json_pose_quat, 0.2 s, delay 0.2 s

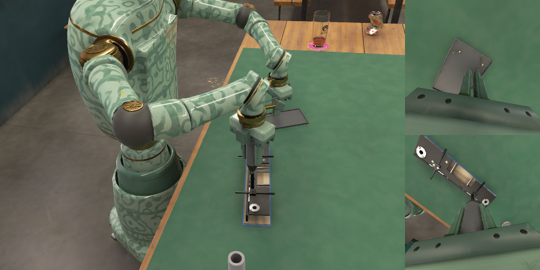R 482 -274 170, 0 0 -100, 86 -50 0, 33. L 498 145 30, 0 0 -100, -68 73 0, 6. Base. Camera 616 -1026 856, -26 74 -62, 96 27 -9
{"right": {"position": [0.482, -0.274, 0.170], "rotation": [0.000, -0.867, -0.499, -0.001], "gripper": 0.033}, "left": {"position": [0.498, 0.145, 0.030], "rotation": [0.002, 0.368, -0.930, 0.000], "gripper": 0.006}, "base": [0.000, 0.000, 0.000]}

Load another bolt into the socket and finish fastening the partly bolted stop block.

{"right": {"position": [0.485, -0.274, 0.170], "rotation": [0.000, -0.867, -0.499, 0.001], "gripper": 0.001}, "left": {"gripper": 0.008}}
